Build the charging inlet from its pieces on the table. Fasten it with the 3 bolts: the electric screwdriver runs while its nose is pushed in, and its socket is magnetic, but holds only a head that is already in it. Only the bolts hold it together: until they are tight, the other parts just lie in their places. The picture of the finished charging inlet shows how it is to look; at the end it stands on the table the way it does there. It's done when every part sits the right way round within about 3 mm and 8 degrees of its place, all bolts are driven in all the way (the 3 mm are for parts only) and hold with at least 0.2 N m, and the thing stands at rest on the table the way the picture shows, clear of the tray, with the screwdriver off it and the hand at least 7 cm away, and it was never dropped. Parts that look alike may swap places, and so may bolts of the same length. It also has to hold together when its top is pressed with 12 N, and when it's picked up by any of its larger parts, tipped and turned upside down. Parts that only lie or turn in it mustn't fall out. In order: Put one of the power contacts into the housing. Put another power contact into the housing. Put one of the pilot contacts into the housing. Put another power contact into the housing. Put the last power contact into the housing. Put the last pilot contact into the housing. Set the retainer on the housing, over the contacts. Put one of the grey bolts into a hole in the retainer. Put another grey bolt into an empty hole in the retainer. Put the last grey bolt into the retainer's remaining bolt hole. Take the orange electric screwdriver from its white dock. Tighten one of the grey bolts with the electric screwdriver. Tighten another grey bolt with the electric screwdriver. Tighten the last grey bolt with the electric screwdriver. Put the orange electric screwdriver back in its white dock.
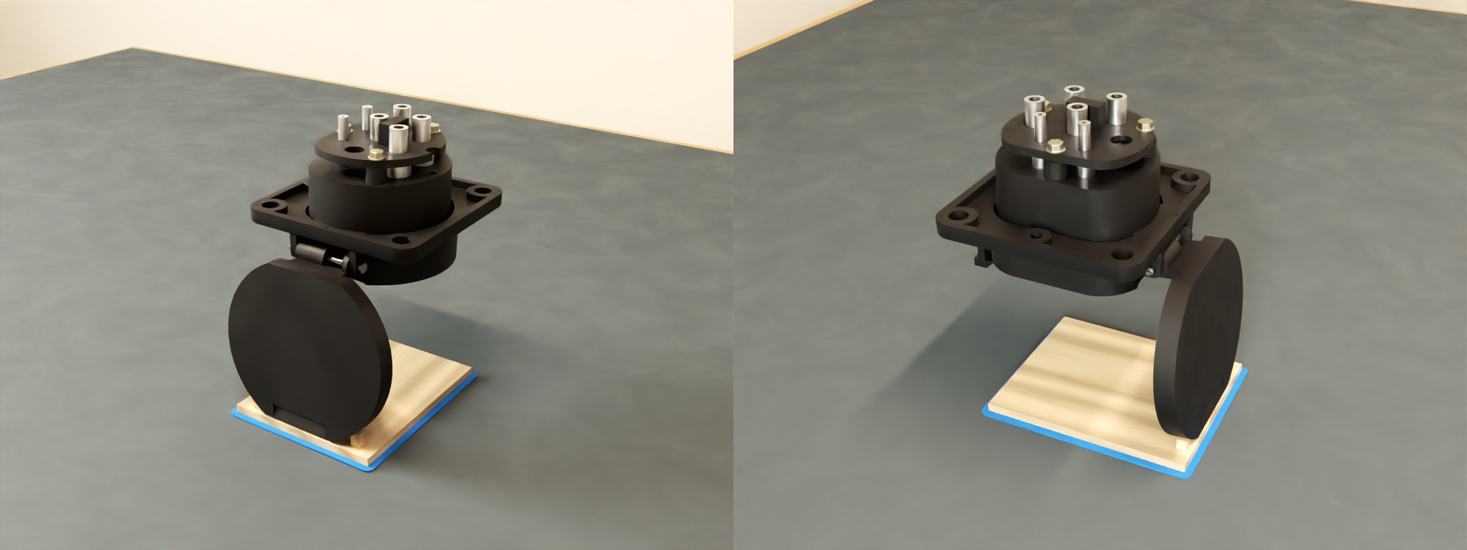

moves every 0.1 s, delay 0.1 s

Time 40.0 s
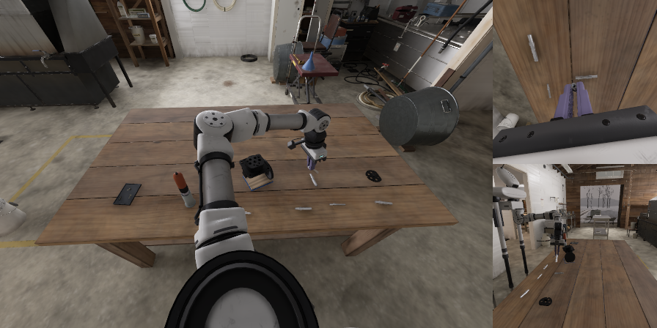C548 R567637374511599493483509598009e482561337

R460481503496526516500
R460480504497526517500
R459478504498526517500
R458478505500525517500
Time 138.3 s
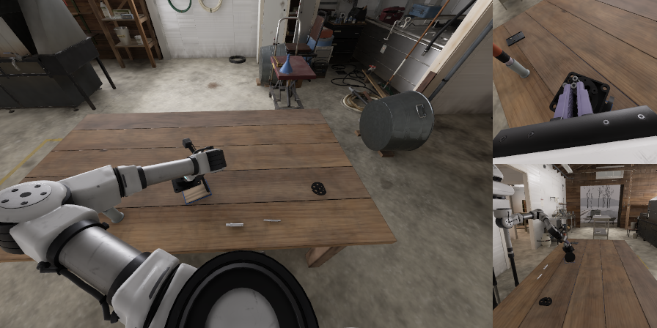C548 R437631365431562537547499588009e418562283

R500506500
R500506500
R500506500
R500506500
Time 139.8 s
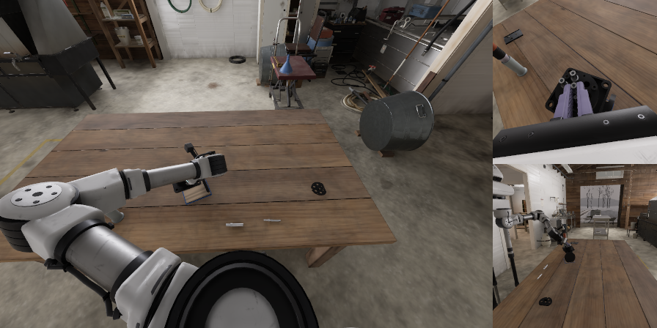C548 R437635365431561538547499588009e418564284

hold
hold
R500501500
hold
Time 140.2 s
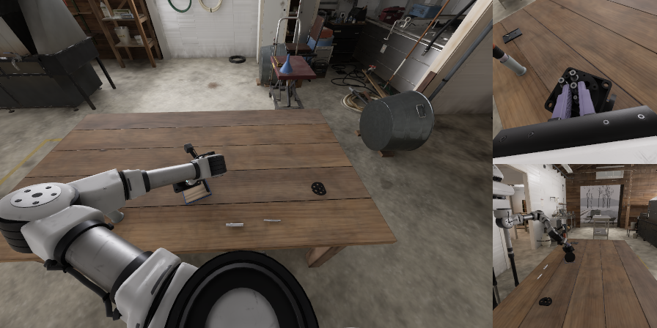C548 R437636365431562537547499588013e418564284

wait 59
R500499500
R501492500
R504482499e500493497
R508473495499500498500
R512470489497499496503
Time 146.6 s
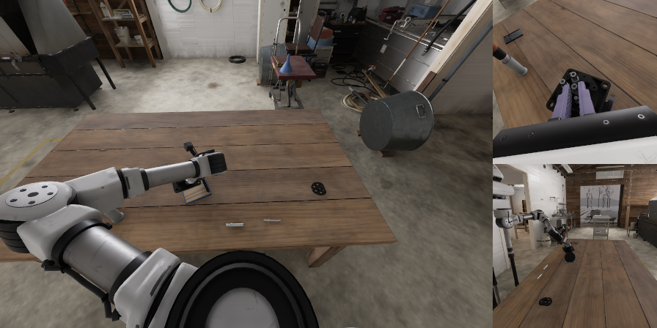C548 R438630364431562537547499588013e418561282

R514481483494496489500
R516497479491493480505
R516508478489492475500e491517481
R516512478489492474500
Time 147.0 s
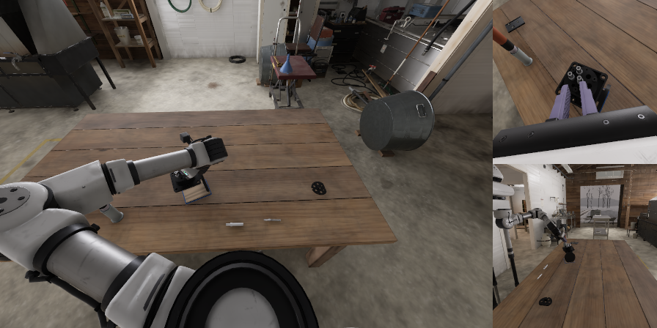C548 R444624357443578527541498591018e416560276

R516515477489492474500
R517515478490492473504
R518517478491492473500
R518518478492492473500
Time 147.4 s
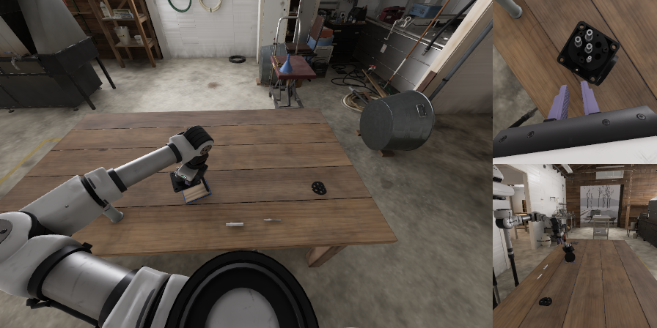C548 R451630348475596509530499595022e413570268

R518520479493492473500
R518520480493492472503e499540472
R518521480494493472500
R519522480495492472500
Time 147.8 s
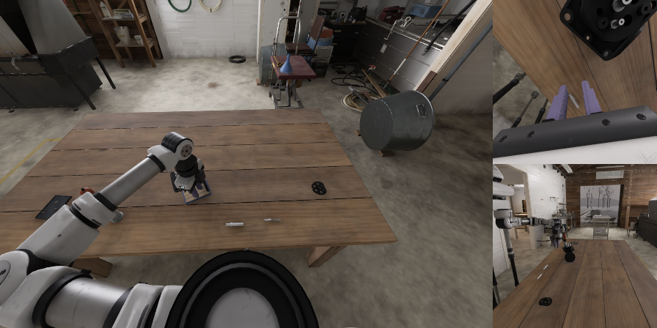C548 R459639339514599498518499598025e412587257

R519525480496492472500
R517525481497492472500
R517527481497493472500
R517529482498493473500
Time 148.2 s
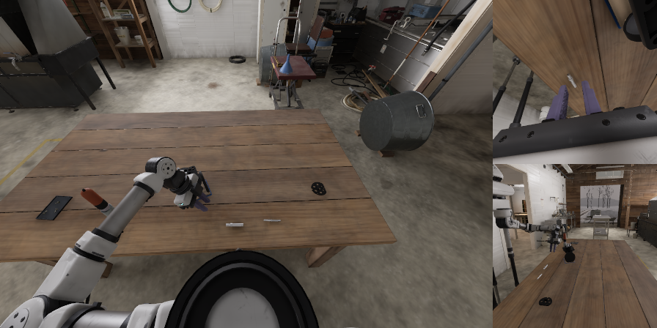C548 R466649331552586497507499600025e417606243

R516531485499493477500
R515530489500494482500e524538479
R512526494500497489500
R510520498
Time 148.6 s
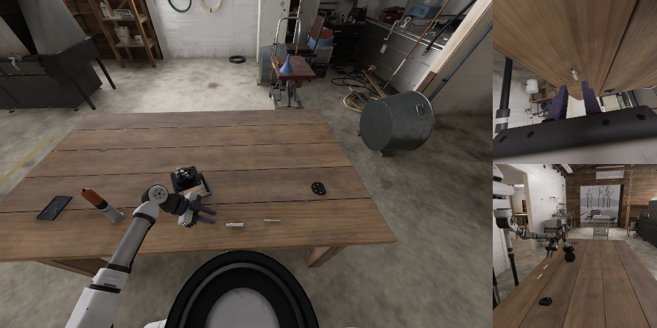C548 R473661325575566502497500600025e426621233

R505512500
R502505500
hold
hold
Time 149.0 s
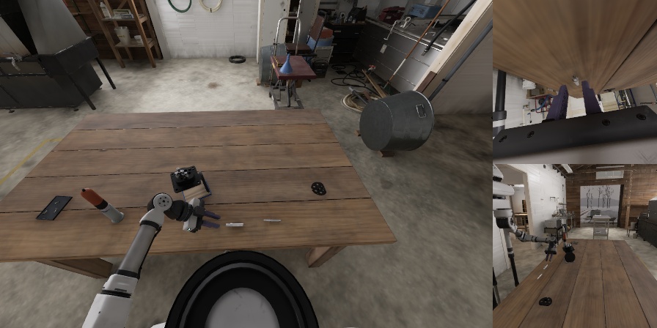C548 R474666325576565502497500600025e427622234

hold
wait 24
R503501500
R510505500
R516508500
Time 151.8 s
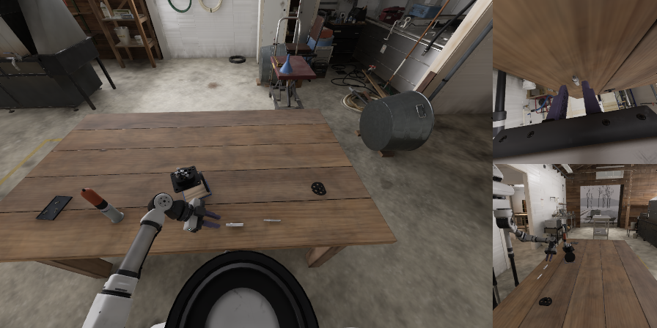C548 R476666325576565502498500600025e427623234

R517509501
R515509500
R511508500
R507508500
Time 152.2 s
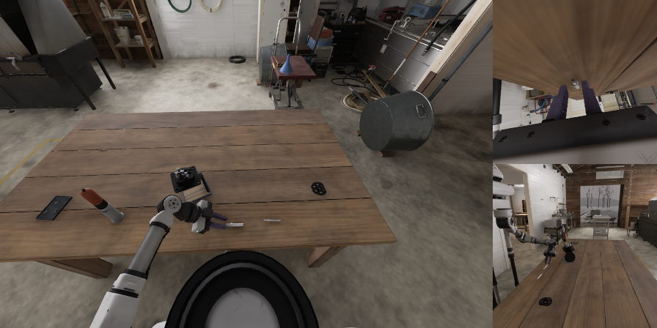C548 R482670325576565502497500600025e429625234

R504507500
R502507500
R501504500
hold
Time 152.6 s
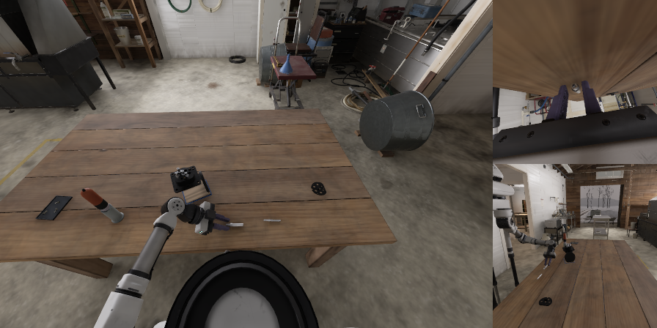C548 R483673325576565502497500600025e430626235

R500500500500500500475
hold
hold
hold
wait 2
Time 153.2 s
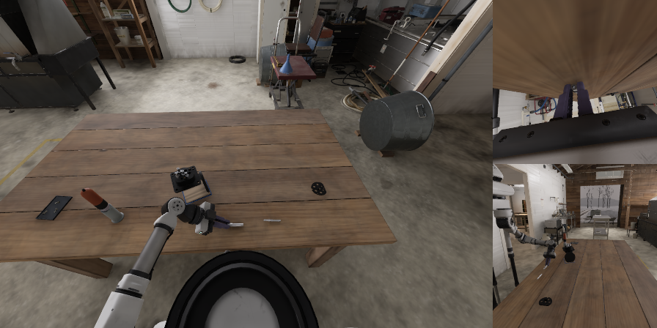C548 R483673325576565502497500600009e430626235

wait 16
R500497500
R500487500
R498477502500500502500e495493501
R492471507500499508500
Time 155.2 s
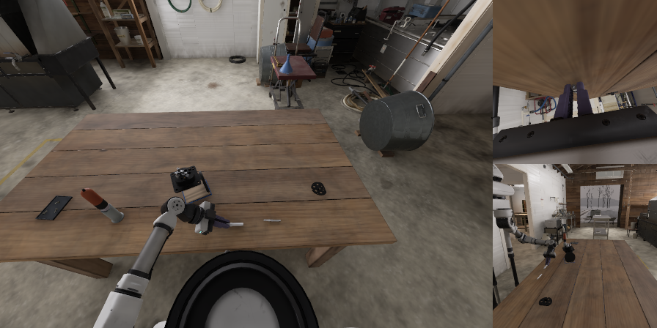C548 R483669325576565502497500600009e428624235

R485470514500498515500
R478471520500497521500
R474472524501497525500
R471471526502497527500
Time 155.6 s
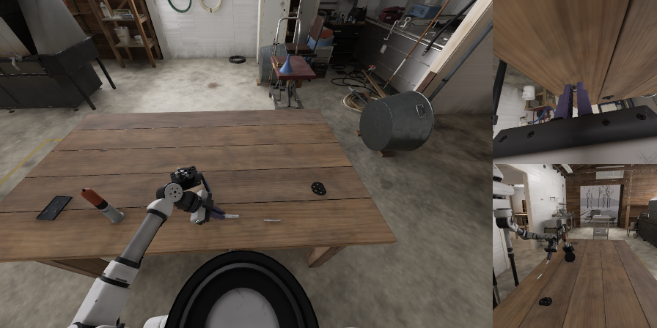C548 R476657332559581504495499600009e419610243

R471470527503497528500e482456534
R470469527503497527500
R470469526504497527500
R470469525504498527500
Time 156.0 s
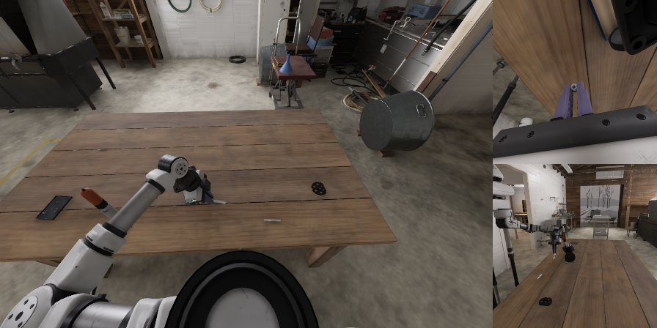C548 R464644343523597509492493599009e413591257

R471469524504499527500
R471468526505499527500
R472469526506499526500e504463528
R476471523505499524500
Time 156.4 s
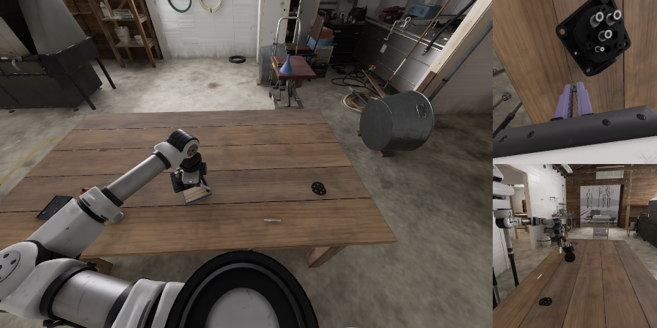C548 R452631353484598515495484599009e413573269

R480475519504499520500
R482478516504500517500
R483480514504501516500
R484480514504501515500
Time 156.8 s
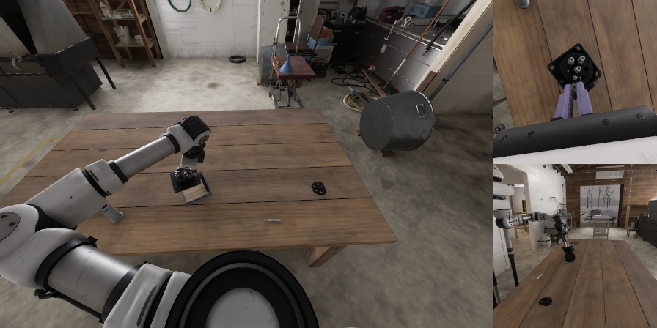C548 R444621361458588521500477597009e415563276

R486483514504500514500
R488493512503500513500
R490503509502500510500
R495511505501500505500
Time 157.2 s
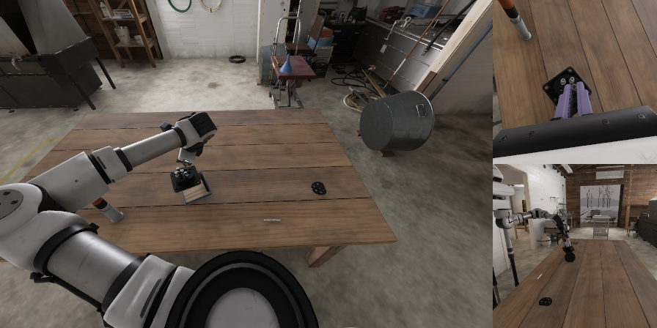C548 R438616366442577525505473596009e418558281

R499513501
R500509499
hold
hold
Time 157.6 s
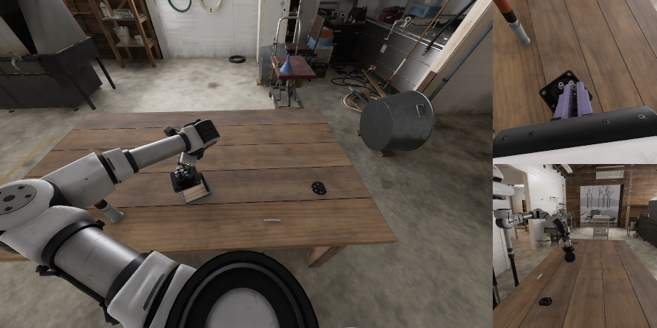C548 R437620367440576525506472596009e418559282

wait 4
R500500500500500501500
hold
hold
hold
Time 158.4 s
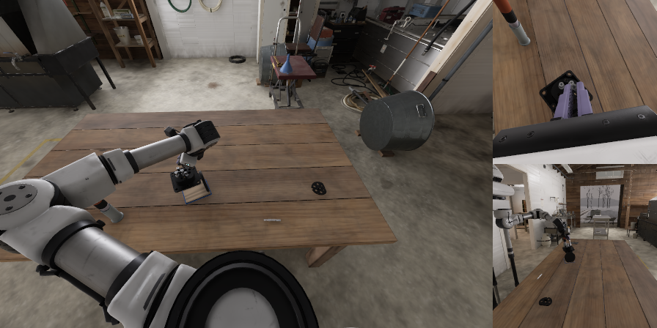C548 R437620367439575525506472596009e418559282

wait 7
R500503500500501499500
R500505500
R500507500501501498500e497508497
R500506500
